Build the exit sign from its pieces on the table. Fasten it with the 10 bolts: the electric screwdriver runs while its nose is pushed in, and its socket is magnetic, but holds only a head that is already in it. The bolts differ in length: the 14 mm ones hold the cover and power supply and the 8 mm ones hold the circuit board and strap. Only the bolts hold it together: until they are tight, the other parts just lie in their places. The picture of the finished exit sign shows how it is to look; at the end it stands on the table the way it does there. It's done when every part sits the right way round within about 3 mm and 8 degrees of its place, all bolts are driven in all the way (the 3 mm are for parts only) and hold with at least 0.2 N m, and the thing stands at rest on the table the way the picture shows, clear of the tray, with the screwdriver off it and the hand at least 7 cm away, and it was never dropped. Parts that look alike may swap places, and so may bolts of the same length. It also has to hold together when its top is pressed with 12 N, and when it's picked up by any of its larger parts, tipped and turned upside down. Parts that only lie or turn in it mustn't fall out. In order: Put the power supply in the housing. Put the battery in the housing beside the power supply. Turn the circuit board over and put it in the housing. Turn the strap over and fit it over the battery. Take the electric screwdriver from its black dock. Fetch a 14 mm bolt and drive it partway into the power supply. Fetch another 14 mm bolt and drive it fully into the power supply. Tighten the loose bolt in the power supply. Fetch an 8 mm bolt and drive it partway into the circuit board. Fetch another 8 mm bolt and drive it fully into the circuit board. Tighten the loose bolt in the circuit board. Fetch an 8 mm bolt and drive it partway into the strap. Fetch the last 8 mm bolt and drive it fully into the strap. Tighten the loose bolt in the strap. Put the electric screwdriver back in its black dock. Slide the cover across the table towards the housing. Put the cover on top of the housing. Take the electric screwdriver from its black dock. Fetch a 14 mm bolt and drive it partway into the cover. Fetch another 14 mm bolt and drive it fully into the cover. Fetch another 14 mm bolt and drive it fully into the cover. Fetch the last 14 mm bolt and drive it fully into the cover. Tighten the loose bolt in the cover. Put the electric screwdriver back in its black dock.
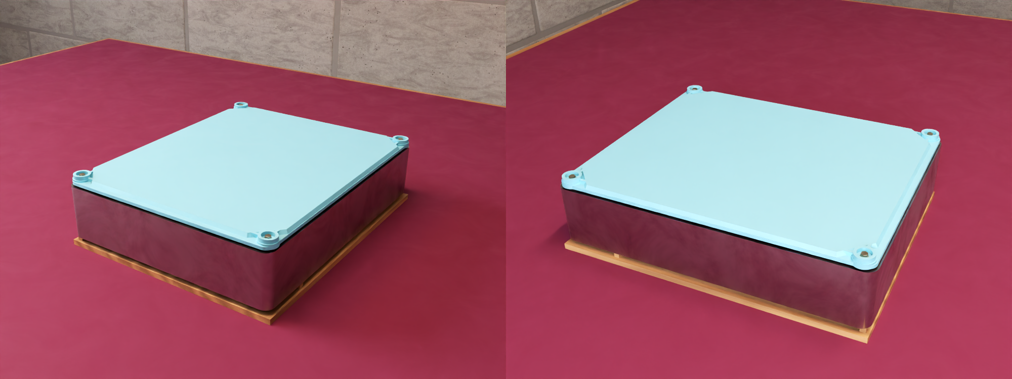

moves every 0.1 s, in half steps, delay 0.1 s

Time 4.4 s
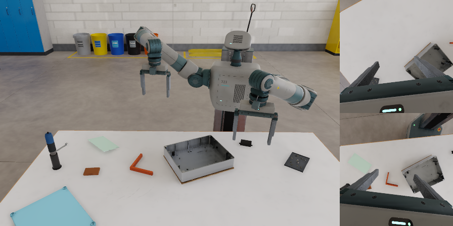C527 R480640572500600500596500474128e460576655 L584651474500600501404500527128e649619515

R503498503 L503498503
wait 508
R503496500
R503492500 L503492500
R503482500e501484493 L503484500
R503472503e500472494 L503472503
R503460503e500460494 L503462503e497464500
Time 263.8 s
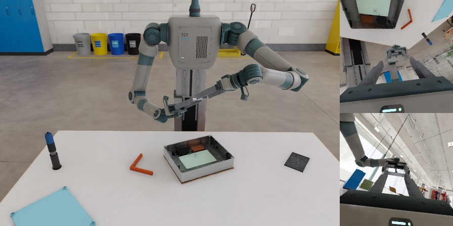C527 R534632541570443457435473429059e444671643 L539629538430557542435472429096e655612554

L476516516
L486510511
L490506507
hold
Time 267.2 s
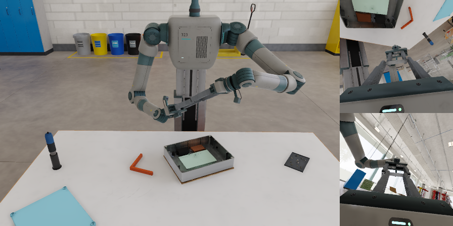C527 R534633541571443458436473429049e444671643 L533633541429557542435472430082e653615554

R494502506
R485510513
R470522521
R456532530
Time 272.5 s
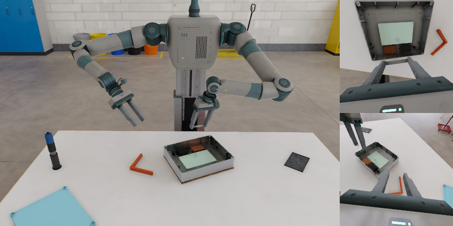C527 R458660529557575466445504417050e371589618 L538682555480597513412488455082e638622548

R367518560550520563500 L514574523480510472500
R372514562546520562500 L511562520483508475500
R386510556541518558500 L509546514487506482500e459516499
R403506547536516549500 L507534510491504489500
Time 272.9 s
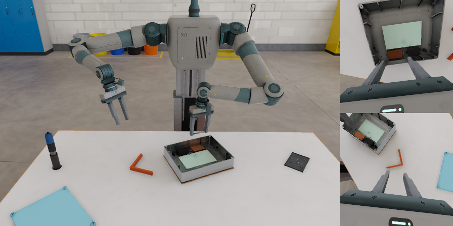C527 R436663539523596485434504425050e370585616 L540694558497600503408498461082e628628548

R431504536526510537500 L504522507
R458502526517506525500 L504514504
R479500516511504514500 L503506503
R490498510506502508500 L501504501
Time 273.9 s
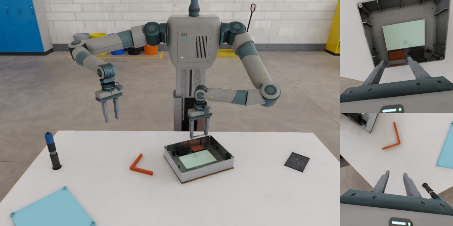C527 R423664545500600500428500430050e372587612 L540699559500600500407500462082e625630548

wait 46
L503510500
L504530499
L504552499501500499500
L504568499
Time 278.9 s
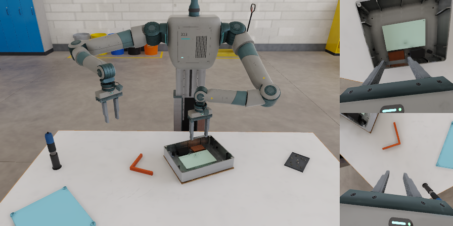C527 R423664545500600500428500430050e372587612 L540702559500600500407500462082e625630549

L503572500e494524517
L501566501
L501550501
L503536503
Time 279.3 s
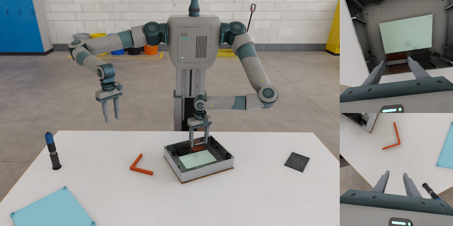C527 R423664545500600500428500430050e372587612 L540714558501600501407501462082e624634552

L503522500
L503512500
hold
L501502501
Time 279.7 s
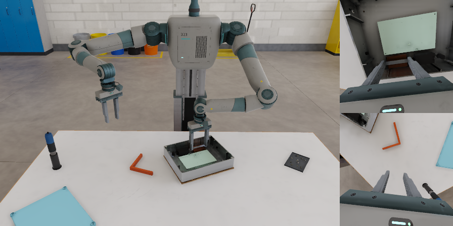C527 R423664545500600500428500430050e372587612 L540718558501600501407501462082e624636554

hold
hold
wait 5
L500502503
L500504503
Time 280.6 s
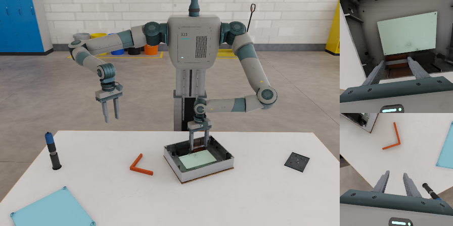C527 R423664545500600500428500430050e372587612 L540718558501600501407501462082e624637554

L499506504
L500506503
L500504503
L501504501
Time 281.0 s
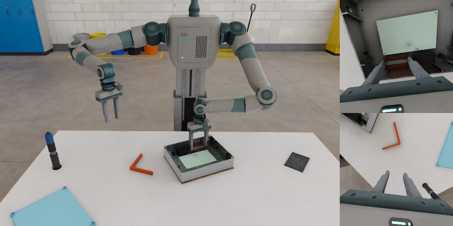C527 R423664545500600500428500430050e372587612 L540719558501600501407501462082e624637554

hold
L501502501
L501502501
hold
L501498501
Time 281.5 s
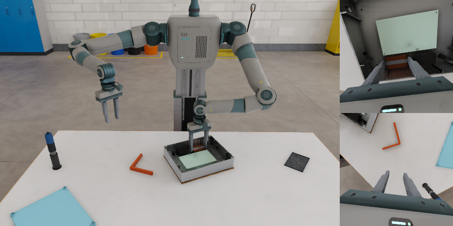C527 R423664545500600500428500430050e372587612 L540720558501600501407501462082e623638554

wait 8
L501500504
L503500506
hold
hold
hold
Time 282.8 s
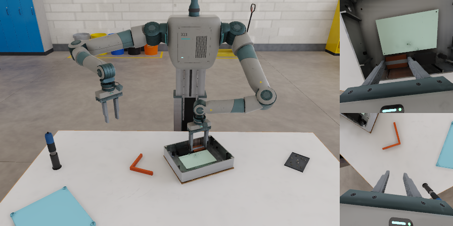C527 R423664545500600500428500430050e372587612 L540720559501600501407501462082e624638555

hold
hold
hold
hold
hold
hold
hold
L504498501
hold
hold
hold
hold
hold
hold
L501500501
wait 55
L501498501499500499506
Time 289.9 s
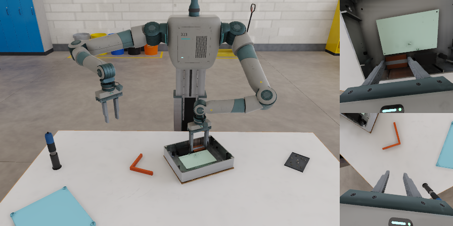C527 R423664545500600500428500430050e372587612 L540720559500600501407501462082e624638555

hold
hold
L501482501
L501462501
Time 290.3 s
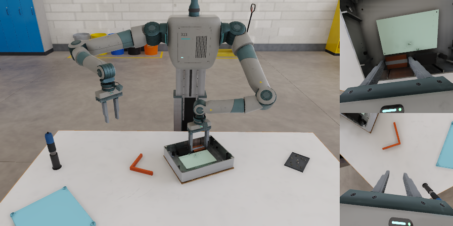C527 R423664545500600500428500430050e372587612 L540720559501600501407501462088e623638555

L501434501
L503412503
L501398504e503460469
L500392506
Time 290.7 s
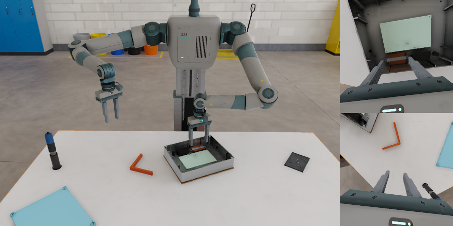C527 R423664545500600500428500430050e372587612 L540709559501600500407501462088e624635552

L500390506
L499390504e491454463
L501390501
L503390500
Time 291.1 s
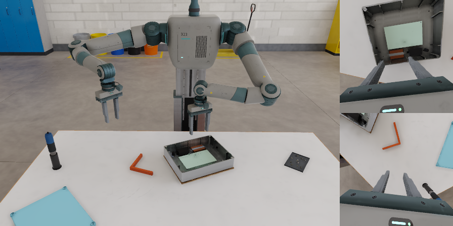C527 R423664545500600500428500430050e372587612 L540690559501600500407501462088e624628547

L504396499e490428453
L503406500e490418451
L504434501
hold
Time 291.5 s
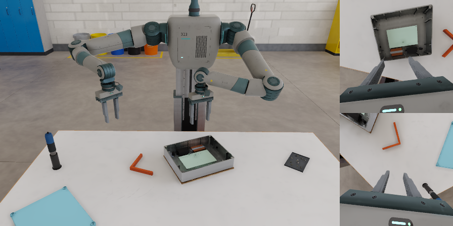C527 R423664545500600500428500430050e372587612 L540673559501600500407501462088e622617540

hold
hold
hold
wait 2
R501502501 L501502501
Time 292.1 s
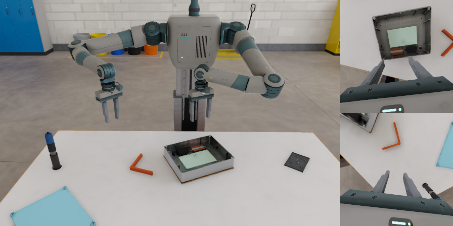C527 R423664545500600500428500430050e372587612 L540671559501600500407501462088e621613538

R501514501e500520497 L501514501e501512499
R503530503e500538497 L503532503e503530497
R503548503e500556497 L503550503e503550497
R501560501e500568497 L501562501e501564499
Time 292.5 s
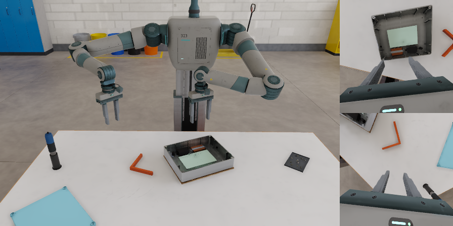C527 R423667545500600500428500430050e372589612 L540674559501600500407501462088e621615538

R501570501e500578497 L501572501e501574499
R501576501e500582497 L501576501e500580497
R503576503e499582496 L503576503e500580494
R501570501e499576496 L503570503e500576492
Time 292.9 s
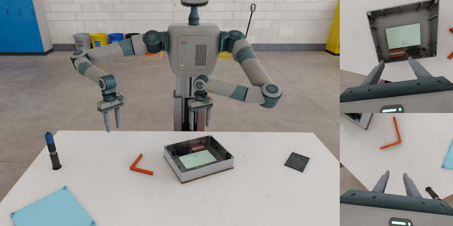C527 R423680545500600500428500430050e372601612 L540686559501600500407501462088e622626538

R501558501e497566494 L503560503e500566489
R501542501e496550496 L501544501e498550487
R501522501 L501524501e498532487
Re496514496
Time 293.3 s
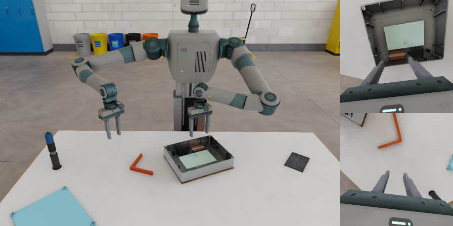C527 R423690544500600500428500430050e372612612 L540696559501600500407501462088e622637539

hold
hold
hold
R503500503
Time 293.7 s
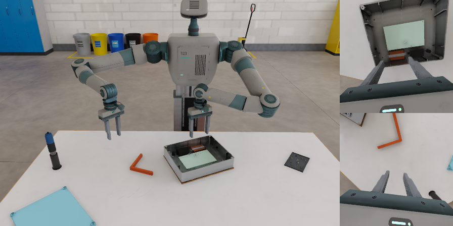C527 R423690545500600500428500430050e372613612 L540697559501600500407501462088e621639537

hold
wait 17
R503498503500500500540 L501498501500500500540
R493492499500504500500 L517500494500496500500
R479486490500510500500 L539502483500492500500
